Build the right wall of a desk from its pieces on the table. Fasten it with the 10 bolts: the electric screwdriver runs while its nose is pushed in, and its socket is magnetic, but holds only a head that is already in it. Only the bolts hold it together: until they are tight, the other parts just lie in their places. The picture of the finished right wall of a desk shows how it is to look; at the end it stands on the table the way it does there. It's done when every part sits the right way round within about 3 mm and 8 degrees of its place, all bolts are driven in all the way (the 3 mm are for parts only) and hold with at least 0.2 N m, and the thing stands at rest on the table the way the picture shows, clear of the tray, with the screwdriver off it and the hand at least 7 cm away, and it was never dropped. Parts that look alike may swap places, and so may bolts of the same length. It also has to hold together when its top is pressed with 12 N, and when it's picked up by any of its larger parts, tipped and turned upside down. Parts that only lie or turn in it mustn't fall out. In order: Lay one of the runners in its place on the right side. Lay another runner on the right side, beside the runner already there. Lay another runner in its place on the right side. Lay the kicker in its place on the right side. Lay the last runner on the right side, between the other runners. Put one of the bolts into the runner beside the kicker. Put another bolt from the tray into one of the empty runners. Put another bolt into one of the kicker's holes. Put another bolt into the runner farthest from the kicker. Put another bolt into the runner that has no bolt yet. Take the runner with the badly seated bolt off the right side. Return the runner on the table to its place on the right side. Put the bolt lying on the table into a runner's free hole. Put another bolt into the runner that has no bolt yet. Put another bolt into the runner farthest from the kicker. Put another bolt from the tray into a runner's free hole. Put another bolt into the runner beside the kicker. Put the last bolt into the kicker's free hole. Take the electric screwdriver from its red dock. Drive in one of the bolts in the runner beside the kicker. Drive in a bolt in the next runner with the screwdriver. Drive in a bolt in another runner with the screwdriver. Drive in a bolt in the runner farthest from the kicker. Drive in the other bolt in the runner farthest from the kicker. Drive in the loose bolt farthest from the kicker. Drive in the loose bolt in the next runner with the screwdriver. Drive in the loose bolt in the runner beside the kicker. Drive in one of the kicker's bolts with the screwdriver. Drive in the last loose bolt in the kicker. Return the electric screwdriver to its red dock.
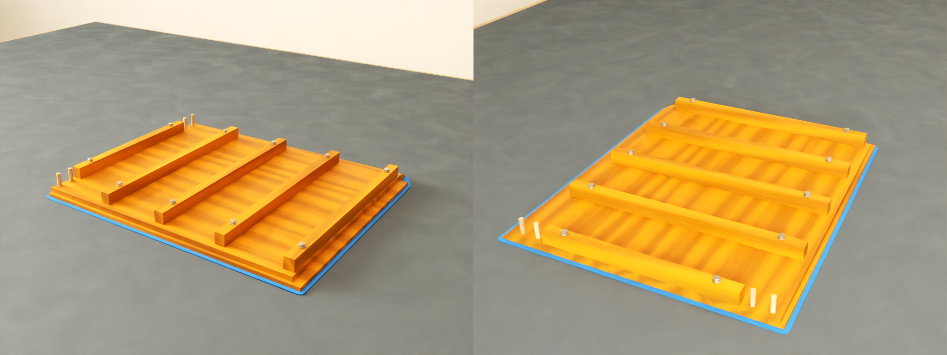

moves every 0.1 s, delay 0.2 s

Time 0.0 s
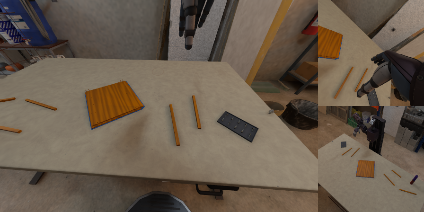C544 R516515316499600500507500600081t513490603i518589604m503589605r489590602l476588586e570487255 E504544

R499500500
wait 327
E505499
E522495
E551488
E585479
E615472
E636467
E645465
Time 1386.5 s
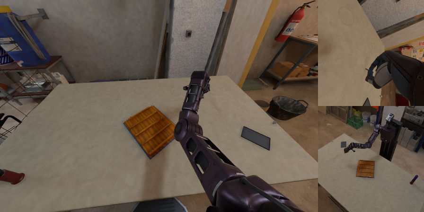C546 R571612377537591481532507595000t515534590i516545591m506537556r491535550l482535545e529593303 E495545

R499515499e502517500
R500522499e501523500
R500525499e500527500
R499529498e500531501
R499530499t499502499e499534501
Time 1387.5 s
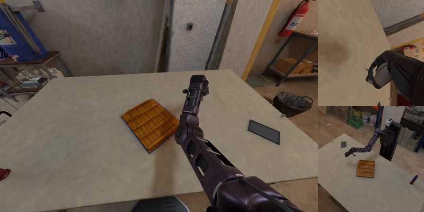C546 R571617376537591481532507595000t514534590i516545591m506537556r491535550l482535545e530596302 E495545

Re497512505
hold
hold
hold
hold
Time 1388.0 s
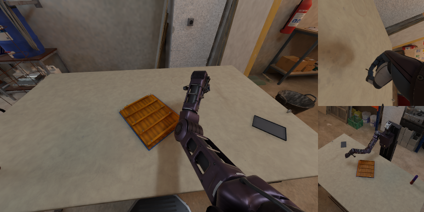C546 R571612377537591481532507595000t514534590i516545591m506537556r491535550l482535545e530593303 E495545

hold
hold
R495499500499498499500
R490499501499495497500
R482500503499492495500e496506496
R475501505499489494500
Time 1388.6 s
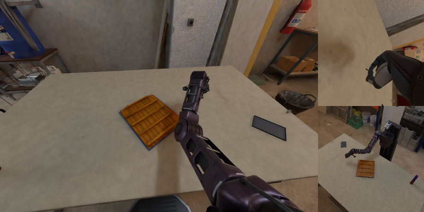C546 R569612377540590481529507596000t514534590i516545591m506537556r491535550l482535545e529593303 E495545

R469501505499486493500e496509494
R465501505499485492500t501502499e498511493
R463501506500484492500e500510493
R462501507500483492500e502508495
R462501507501483491500e504507496
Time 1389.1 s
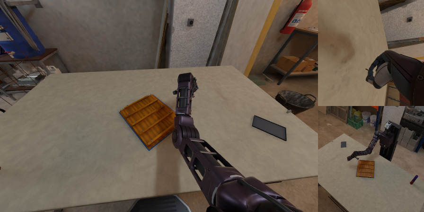C546 R553613381555583492505507600000t515534590i516545591m506537556r491535550l482535545e527598300 E495545

R462501506501483491500e504506497
R461500505502484491500e504504498
R459501504502483491500e504502499
R458501504503483491500e504501500
R458501504503484491500e504499502
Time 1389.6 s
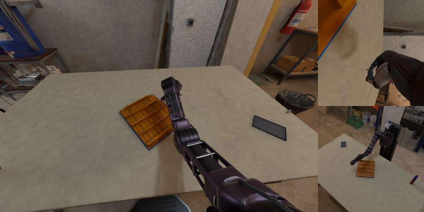C546 R533613385568572513475507597000t515534590i516545591m506537556r491535550l482535545e529600298 E495545

R457500504504484492500e503496504
R457499504504483492500e502494505
R458498504505483492500e502491506
R459499504505484492500e500490506
R458498504506483493500e497489506
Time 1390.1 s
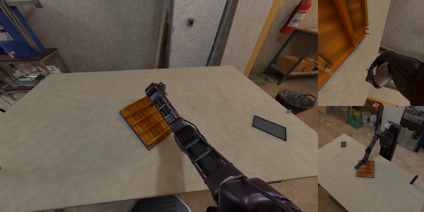C546 R510613389572558539448507585000t515534590i516545591m506537556r491535550l482535545e530598300 E495545

R457498504506483493500e494488506
R458498504507484494500e492486507
R461498504507485494500e492486506
R468499503506487496500e492488505
R475501502504490497500
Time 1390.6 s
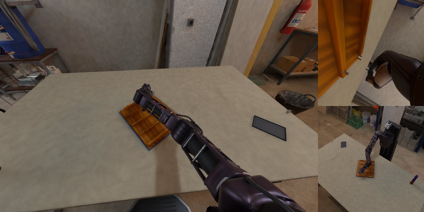C546 R486612393563541566425507566000t515534590i516545591m506537556r491535550l482535545e526591303 E495545

R485502500503494498500e497494502
R492502499502496499500
hold
hold
hold
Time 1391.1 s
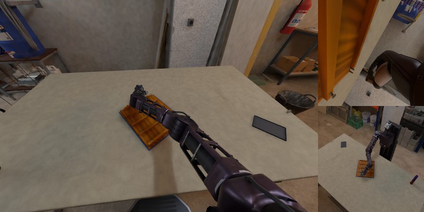C546 R480613393558537573420507560000t515534590i516545591m506537556r491535550l482535545e524588304 E495545

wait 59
R500501500500500501500
R500504500500500503500
R500505500500500503500
R500504499500500503500
R499501499i501497498
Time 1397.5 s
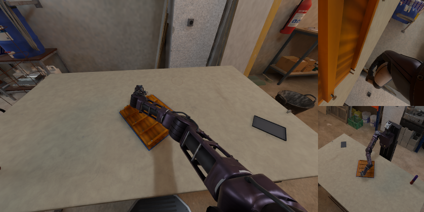C546 R481615394557539573420505560000t515534590i516545591m506537556r491535550l482535545e524589304 E495545

hold
hold
hold
hold
hold
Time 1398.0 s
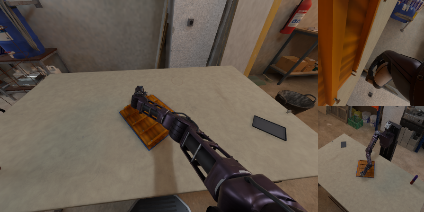C546 R480615394556540573420503560000t515534590i516545591m506537556r491535550l482535545e524589304 E495545

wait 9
Ri500498499
hold
hold
hold
hold
hold
